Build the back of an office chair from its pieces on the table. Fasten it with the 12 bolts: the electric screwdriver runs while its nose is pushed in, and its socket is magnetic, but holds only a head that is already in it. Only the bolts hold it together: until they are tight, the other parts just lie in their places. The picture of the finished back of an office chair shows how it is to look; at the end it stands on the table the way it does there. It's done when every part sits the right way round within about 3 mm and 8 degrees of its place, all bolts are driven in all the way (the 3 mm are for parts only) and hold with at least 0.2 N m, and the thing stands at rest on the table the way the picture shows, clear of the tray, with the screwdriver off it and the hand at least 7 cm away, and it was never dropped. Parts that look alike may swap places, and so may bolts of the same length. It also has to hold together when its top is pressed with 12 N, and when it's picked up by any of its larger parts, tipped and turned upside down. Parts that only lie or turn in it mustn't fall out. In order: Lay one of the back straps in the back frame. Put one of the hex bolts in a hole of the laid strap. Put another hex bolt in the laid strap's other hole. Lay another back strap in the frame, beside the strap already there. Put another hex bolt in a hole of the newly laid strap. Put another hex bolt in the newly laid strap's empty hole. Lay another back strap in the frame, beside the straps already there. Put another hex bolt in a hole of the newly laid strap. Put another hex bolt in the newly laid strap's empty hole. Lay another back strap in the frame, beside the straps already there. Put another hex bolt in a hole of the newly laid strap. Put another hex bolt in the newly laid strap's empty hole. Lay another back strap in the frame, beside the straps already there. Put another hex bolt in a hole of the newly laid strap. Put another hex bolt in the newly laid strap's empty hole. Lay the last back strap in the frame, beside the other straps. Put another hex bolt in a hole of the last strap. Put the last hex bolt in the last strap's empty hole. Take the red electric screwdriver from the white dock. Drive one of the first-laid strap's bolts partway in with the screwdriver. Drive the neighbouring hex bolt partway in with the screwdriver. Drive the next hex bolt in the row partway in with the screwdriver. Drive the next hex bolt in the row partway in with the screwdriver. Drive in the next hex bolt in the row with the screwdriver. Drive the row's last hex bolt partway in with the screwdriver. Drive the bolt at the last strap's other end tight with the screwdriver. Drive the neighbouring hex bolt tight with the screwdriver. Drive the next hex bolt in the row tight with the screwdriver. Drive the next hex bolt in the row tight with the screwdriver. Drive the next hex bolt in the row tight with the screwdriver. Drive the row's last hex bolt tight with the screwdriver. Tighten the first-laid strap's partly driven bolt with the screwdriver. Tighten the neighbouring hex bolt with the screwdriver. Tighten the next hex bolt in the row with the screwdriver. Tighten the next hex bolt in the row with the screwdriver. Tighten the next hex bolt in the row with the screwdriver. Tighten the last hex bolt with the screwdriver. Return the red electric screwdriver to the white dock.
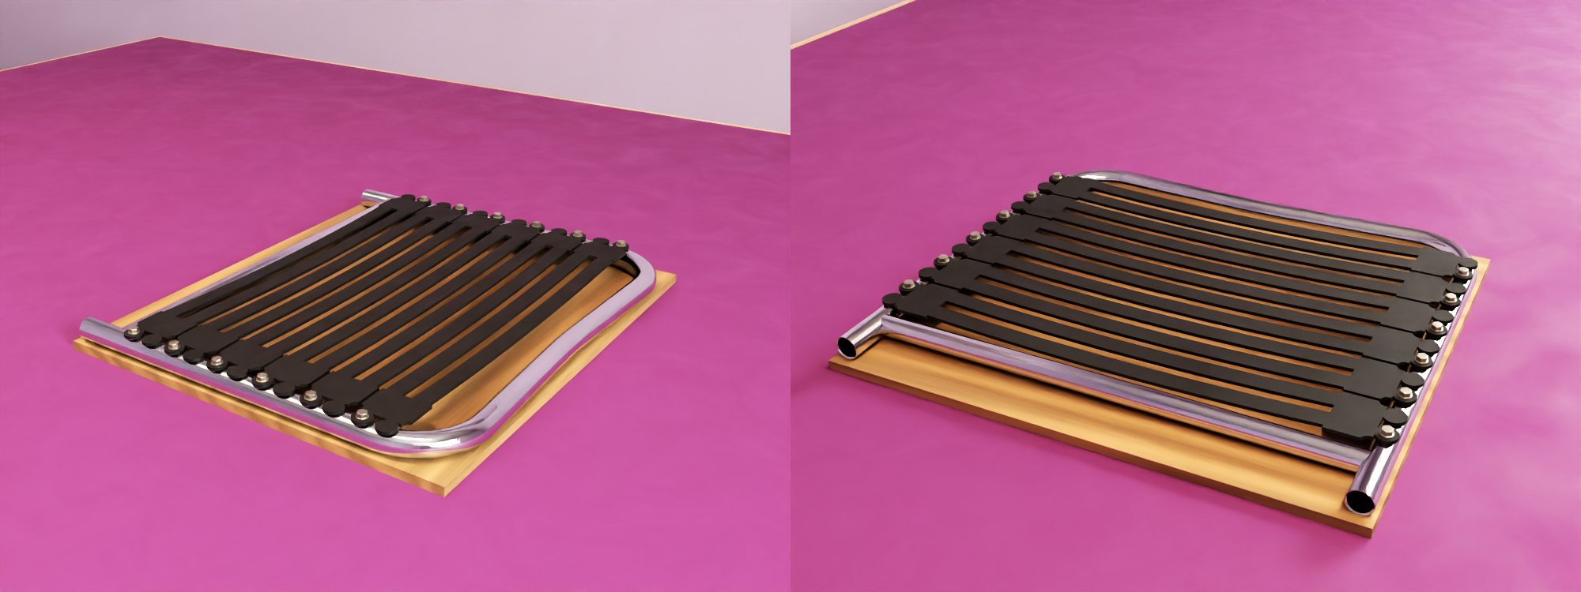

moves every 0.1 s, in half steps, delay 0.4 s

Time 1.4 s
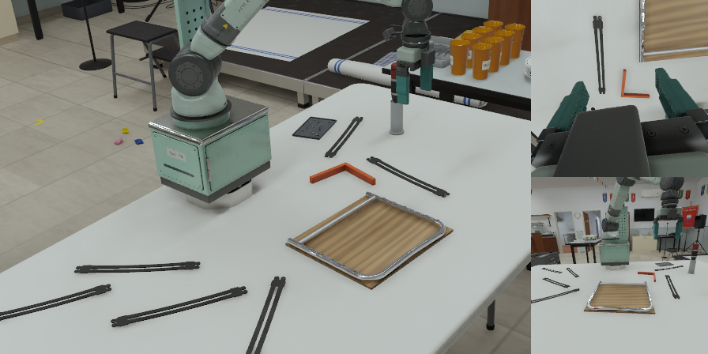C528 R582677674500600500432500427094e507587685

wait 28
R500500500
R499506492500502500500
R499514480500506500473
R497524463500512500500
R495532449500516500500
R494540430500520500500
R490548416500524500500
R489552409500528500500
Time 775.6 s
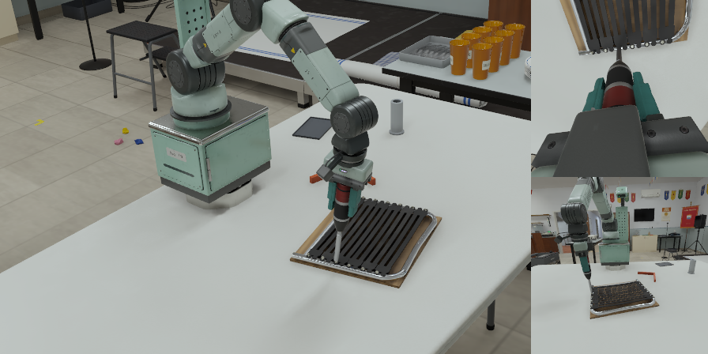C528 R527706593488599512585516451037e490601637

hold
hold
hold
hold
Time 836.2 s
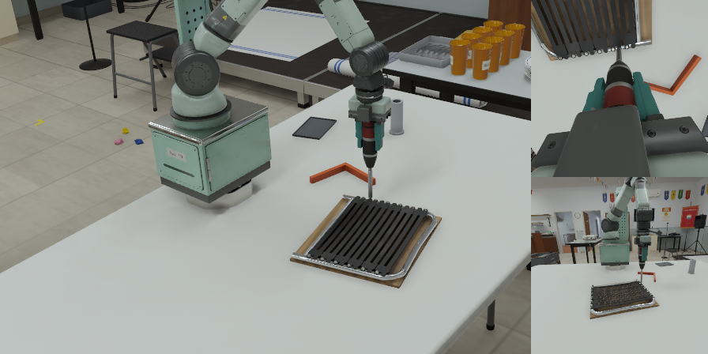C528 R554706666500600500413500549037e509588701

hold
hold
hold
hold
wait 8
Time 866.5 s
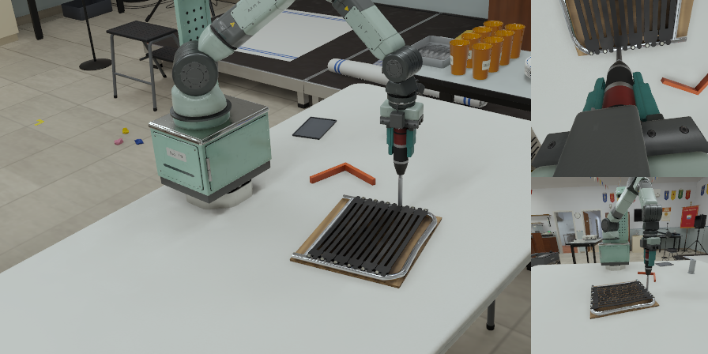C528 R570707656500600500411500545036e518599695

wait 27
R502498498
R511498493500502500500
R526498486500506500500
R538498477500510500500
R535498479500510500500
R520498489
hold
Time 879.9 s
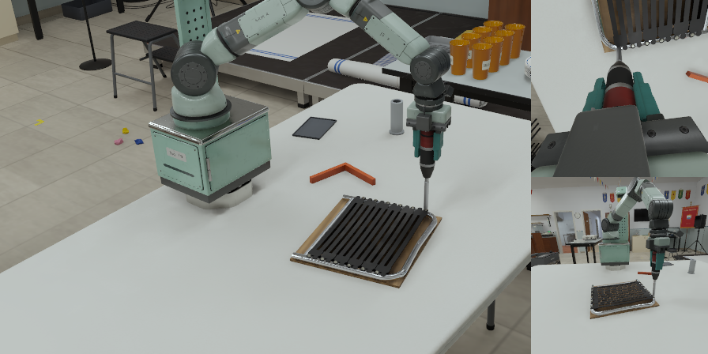C528 R585706648500600500413500550037e525609689

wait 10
R502498500500500502500
hold
R502498498502500500500
hold
hold
hold
hold
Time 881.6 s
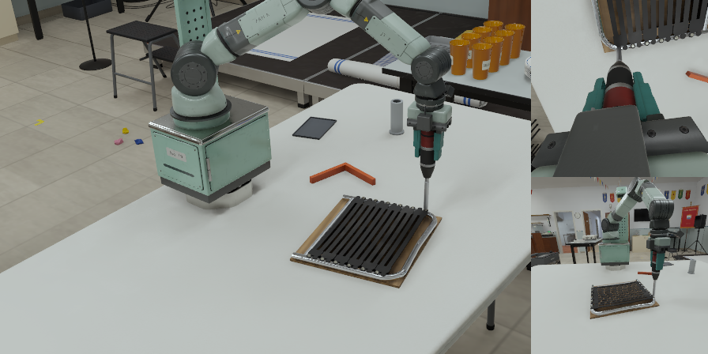C528 R585706648499600500413499550037e526610689

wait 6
R500498500500500502500
hold
hold
hold
hold
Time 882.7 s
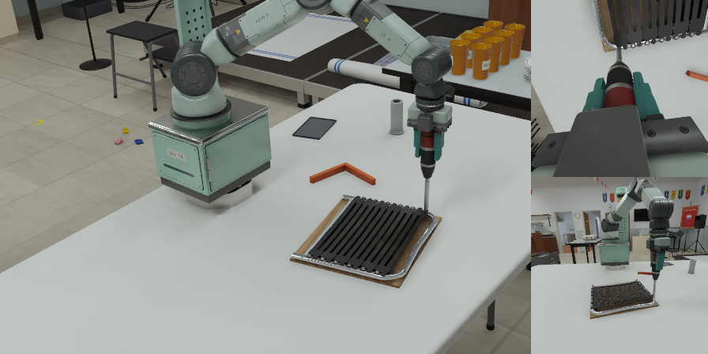C528 R585706648500600501413499550037e525610688

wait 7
R500502500
R500508500
R500510500
hold
hold
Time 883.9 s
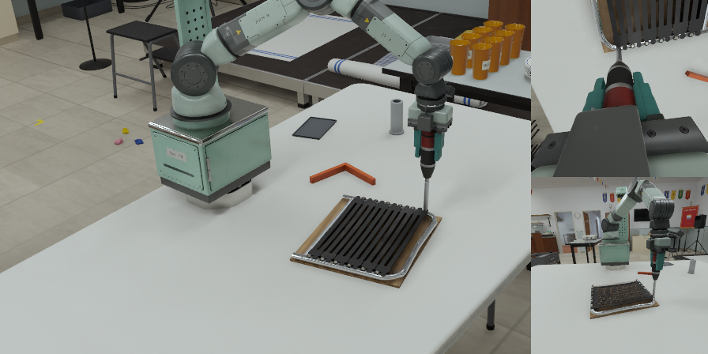C528 R585706648499600501413499550037e526611688

hold
hold
hold
R500506502
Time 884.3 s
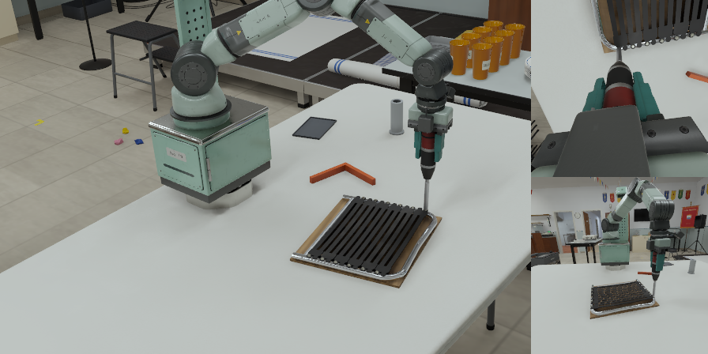C528 R586707648499600501413498550037e526611688

R500510502
R500512500
hold
hold
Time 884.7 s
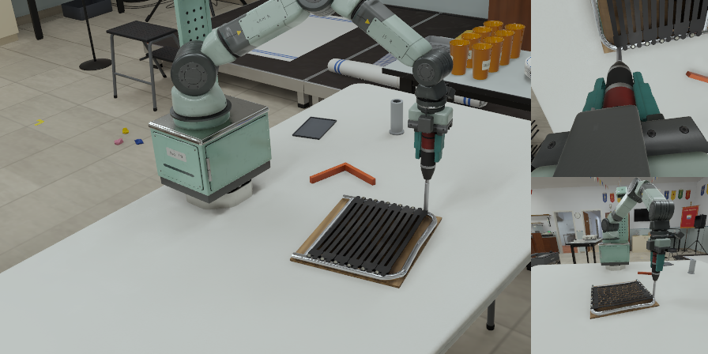C528 R585707648499600501413499550037e526611688

hold
hold
hold
hold
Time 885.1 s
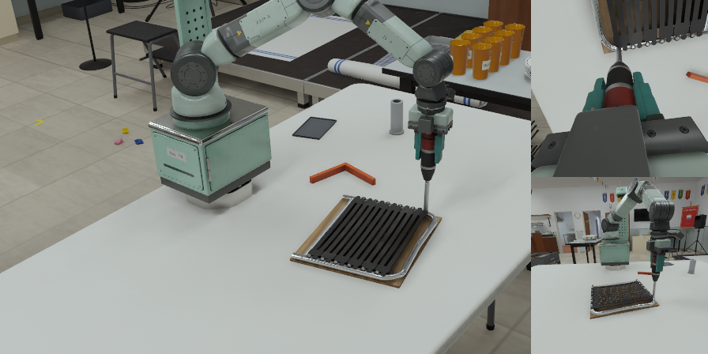C528 R586708647498600501413498550037e526612688

hold
hold
hold
hold
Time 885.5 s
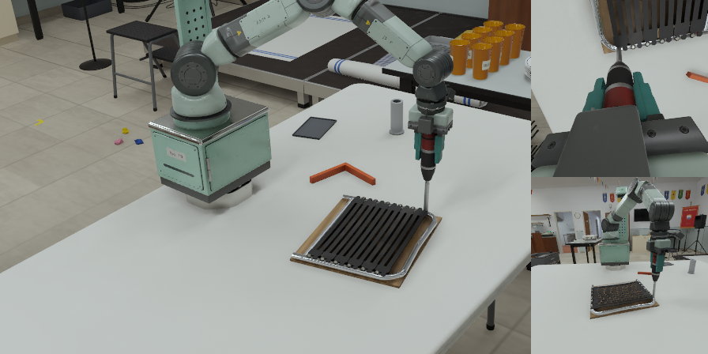C528 R586708648498600501413498550037e526612688

hold
hold
hold
hold
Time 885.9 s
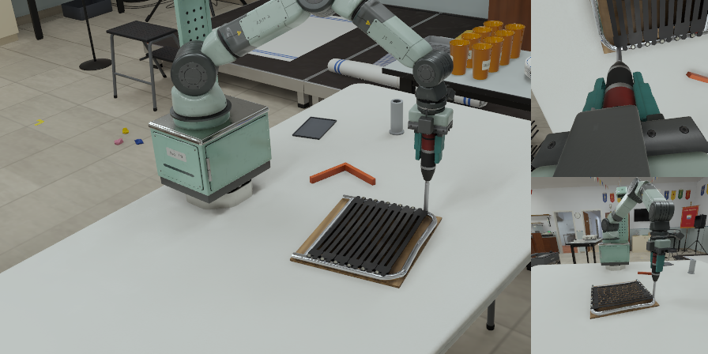C528 R586708648499600501413498550037e526612688

hold
hold
hold
hold
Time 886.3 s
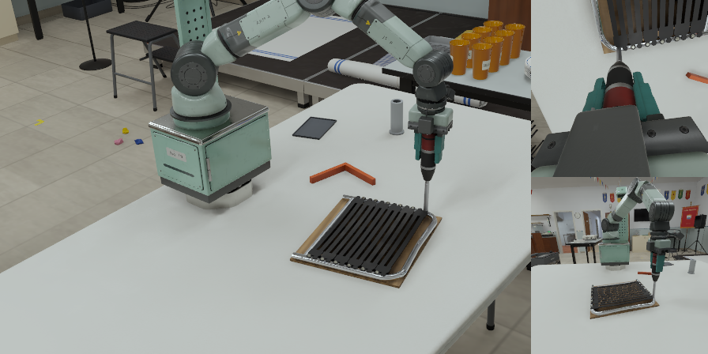C528 R586708648498600501413498550037e526612688

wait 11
R498500502500496498500
R498492502498492498500
R497488504498488498500
R498488502
R500490500500496500500
hold
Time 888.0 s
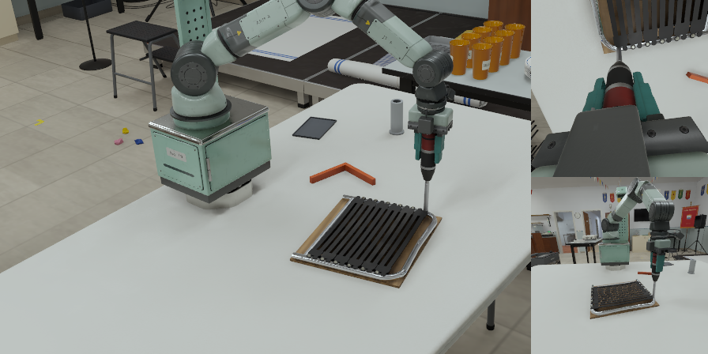C528 R585708648499600501413499549037e526611688

R500498500
hold
hold
hold
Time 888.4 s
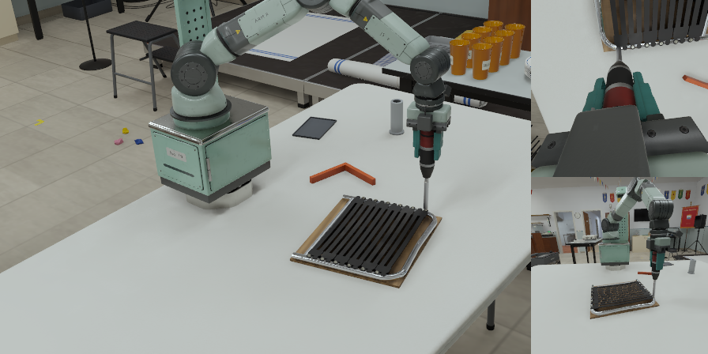C528 R585706648500600500410500544037e525609688

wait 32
R500496500
R500492500
R502484500
R501472506
R500460512500498500500
R503446525500496500500
R505436537500492500500
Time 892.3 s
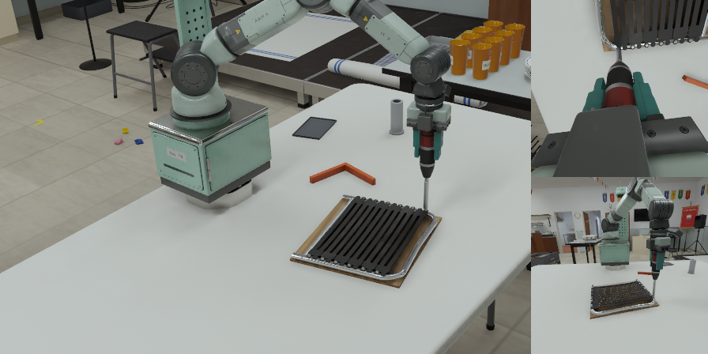C528 R585706648500600500410500544037e525609688

R508430554500488500500
R513432566500486500500
R513442577500486500500
R512452587500484500500
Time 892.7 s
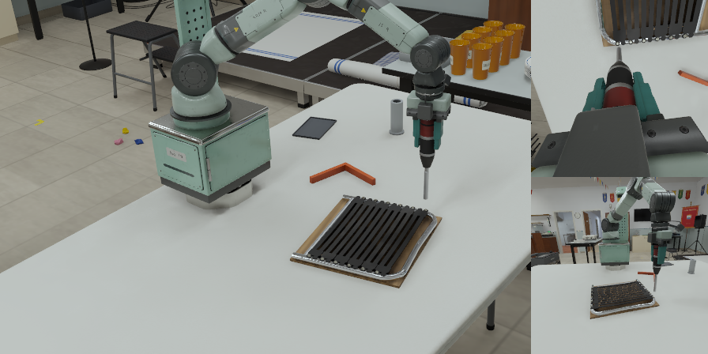C528 R585698650500600500410500543037e523605690

R511464592500482500500
R510472598500482500500
R512480603500480500500
R512486599500480500500
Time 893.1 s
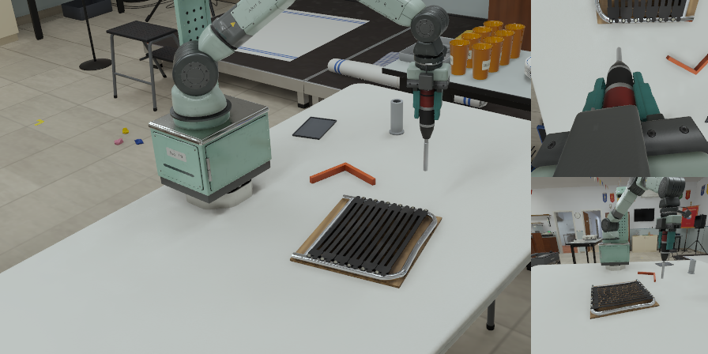C528 R588684666500600499406500533037e517597700

R512490599502482500500
R510494602502482500500
R508496602500480500500
R505496604500480500500
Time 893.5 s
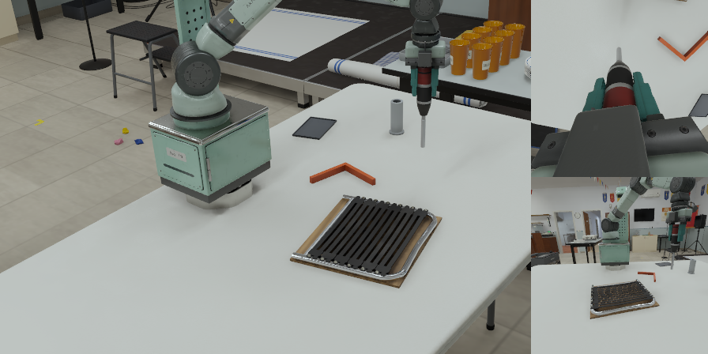C528 R590679687500600499402500519037e515595709

R501498603500482500500
R499498605500482500500
R499500603500480500500
R499500609502480500500
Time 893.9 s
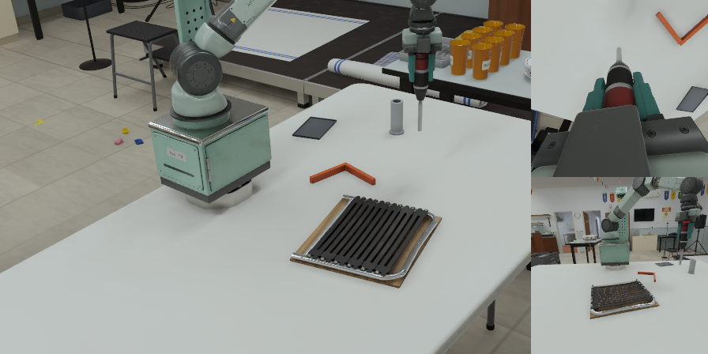C528 R592678709500600499400500505037e514597717

R499500605502480500500
R498502601500482500500
R498502601500482498500
R494500602500480500500
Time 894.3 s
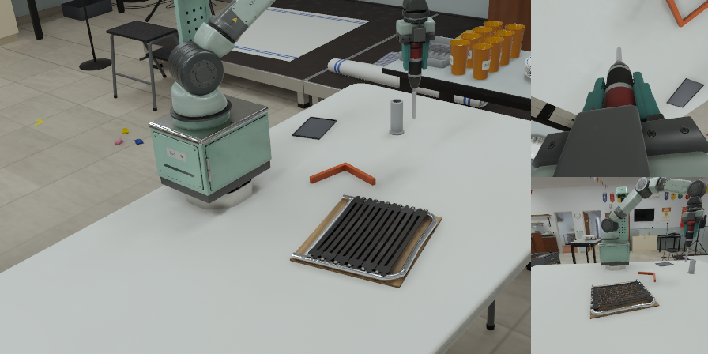C528 R592678728500600499400500493037e513599724

R492496598500480500500
R491498594500482500500
R490502583502484500500
R492508568502488500500
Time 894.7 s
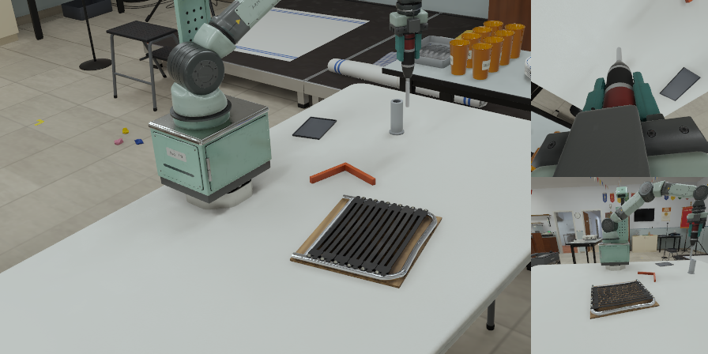C528 R592679750500600500402500479037e513604732

R496510544500492500500
R498512528
R500508512500498500500
R501506504
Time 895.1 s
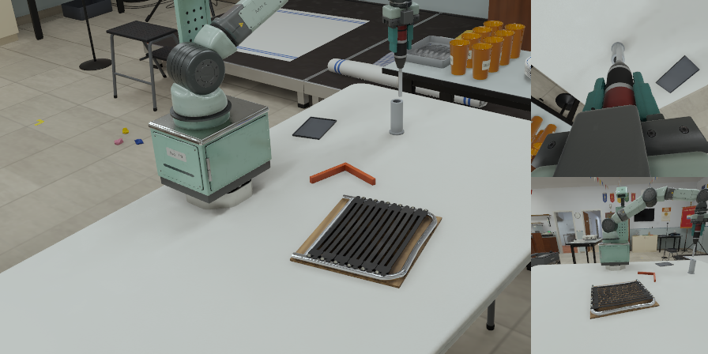C528 R589679771500600500406500465037e515613741

hold
hold
hold
hold
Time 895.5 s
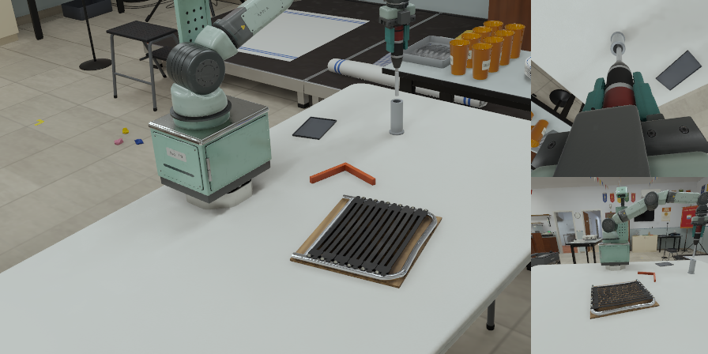C528 R589681777500600499407500462037e515616743

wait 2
R498504500
R498512500
R500526502
R502536502
R500546502
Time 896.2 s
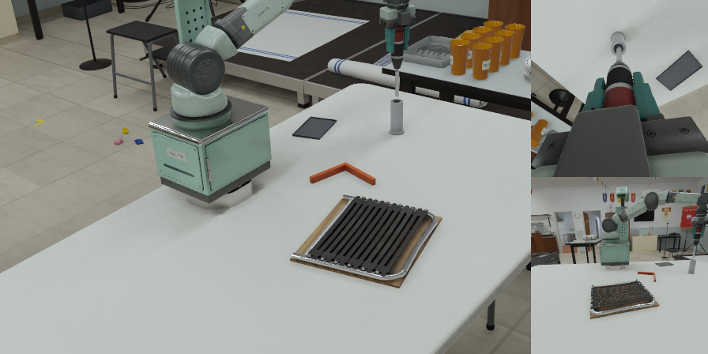C528 R589682777500600500407500462037e515617742

R500552502
R500554502
R500548500
R500540500
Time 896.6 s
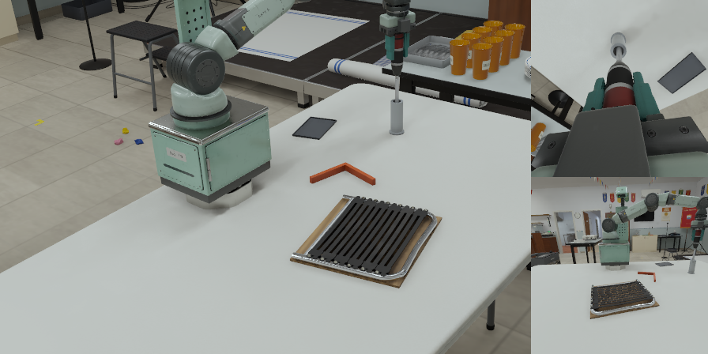C528 R589690777500600500407500462037e516619743

R500534500
R500530500
R500528498
R500524500
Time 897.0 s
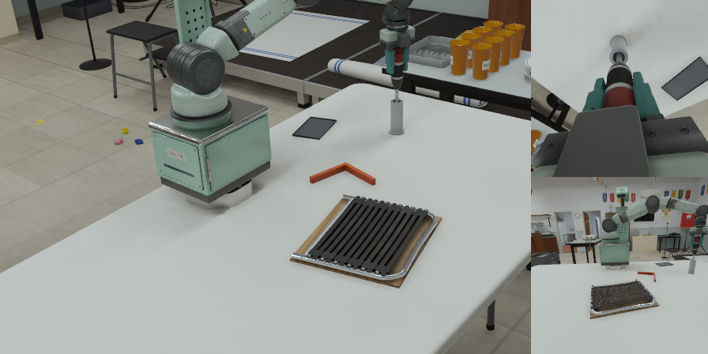C528 R589700777500600500407500462037e517622744

R500518500
R500514500
R500510500
R500504500
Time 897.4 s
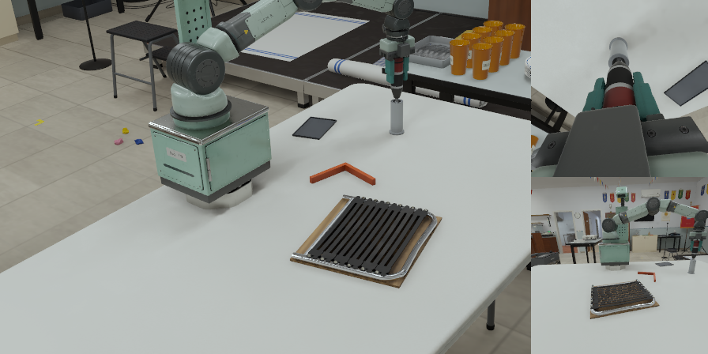C528 R589707777500600500407500462037e518625745

hold
hold
hold
hold
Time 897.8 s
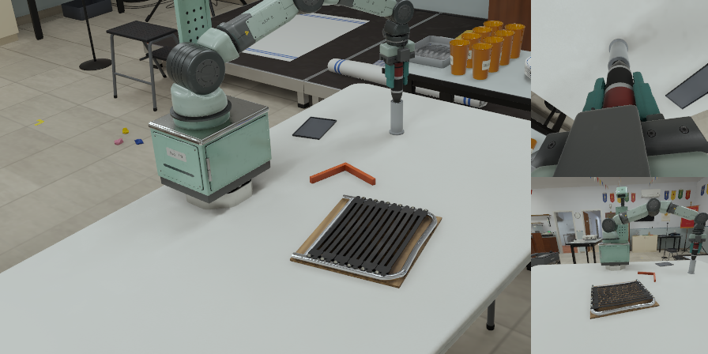C528 R589710777500600500407500462037e518626745

R500498500
R500502500
R500506500
R500508500
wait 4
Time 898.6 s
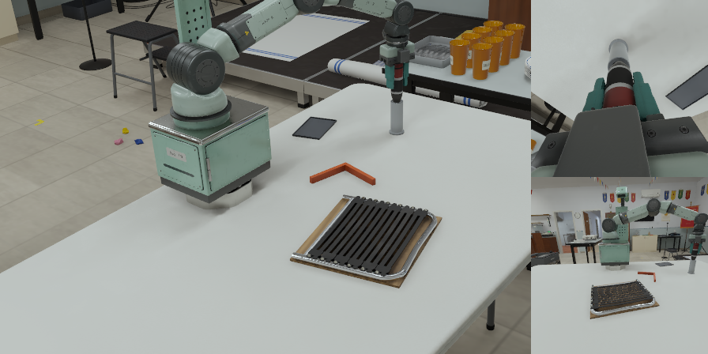C528 R589711777500600500407500462037e518627745

hold
R498500498500500500521
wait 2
R500500500
hold
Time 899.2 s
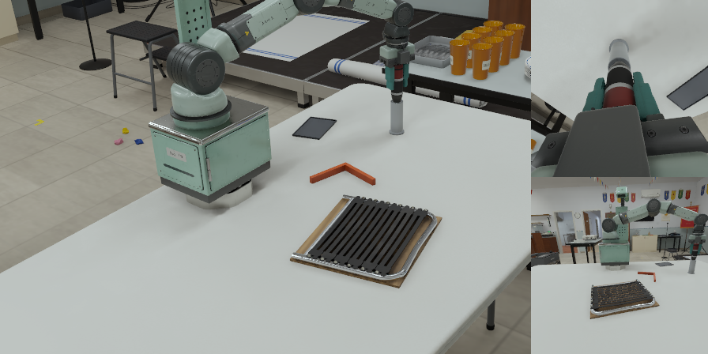C528 R589711777500600500407500462037e518627745

hold
hold
hold
hold
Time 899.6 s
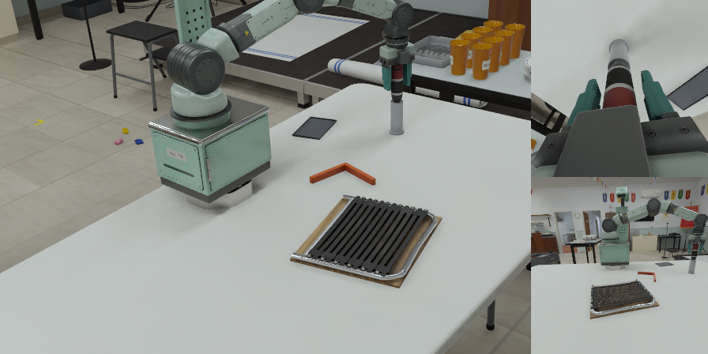C528 R589711777500600500407500462058e518627745

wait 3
R500498500
R498492500
R498484500
R500472500
R500460500498500500512
R502450498
R502440500500500500500
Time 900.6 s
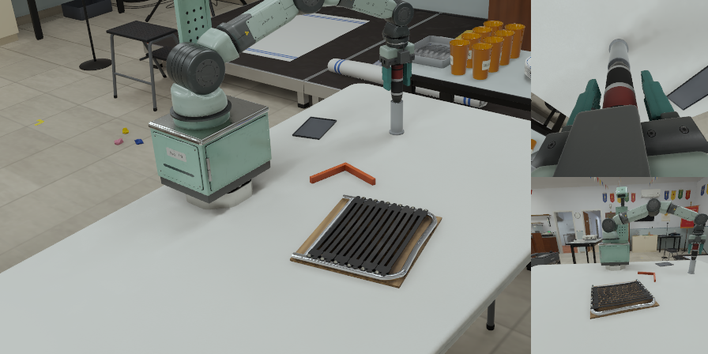C528 R589711777500600500407500462058e518627745

R502428498
R500422500
R500422500
R500436500
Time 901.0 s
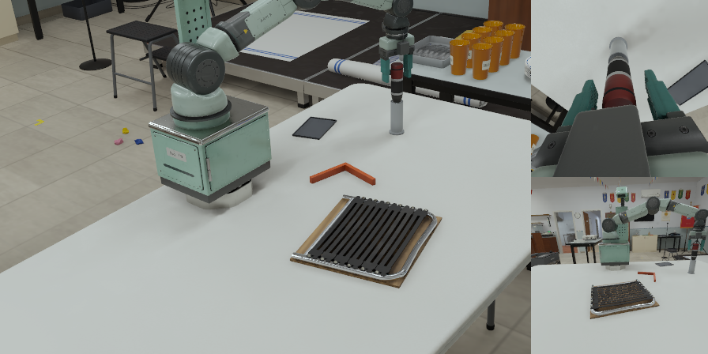C528 R589703777500600499407500462070e517623745

R500450500
R498468500
R498484500
hold
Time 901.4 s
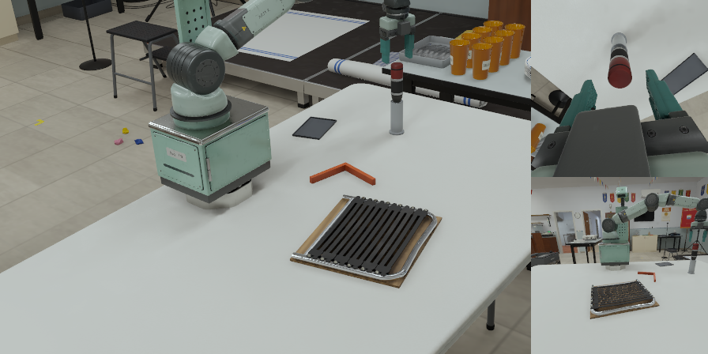C528 R589686777500600500407500462070e516617743

hold
hold
hold
hold
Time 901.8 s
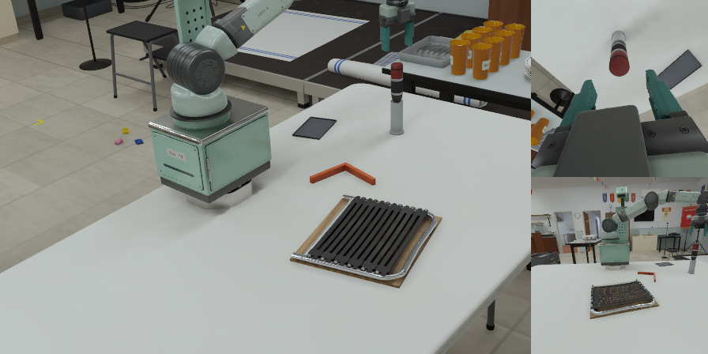C528 R589680777500600500407500462070e515616742

hold
hold
hold
hold
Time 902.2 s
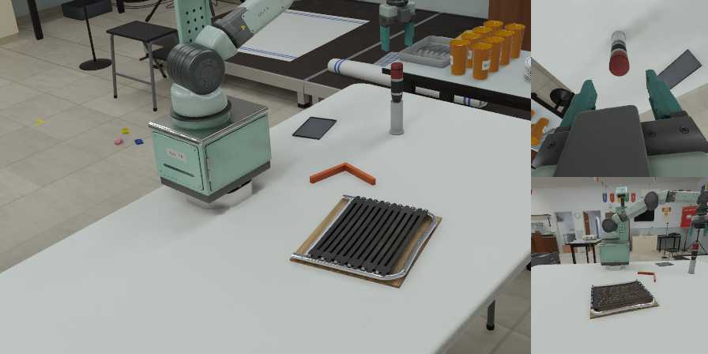C528 R589680777500600500407500462070e515616742

hold
hold
hold
hold
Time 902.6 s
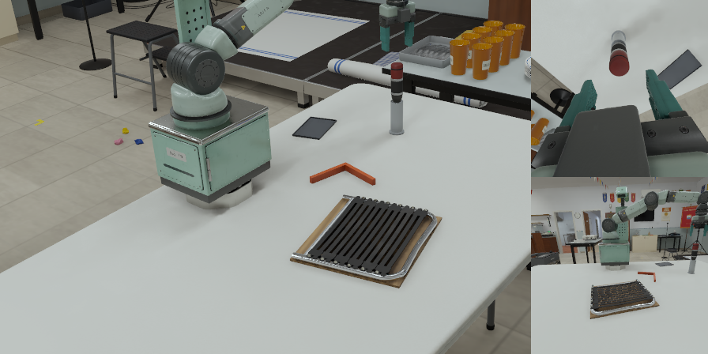C528 R589680777500600500407500462070e515616742

done
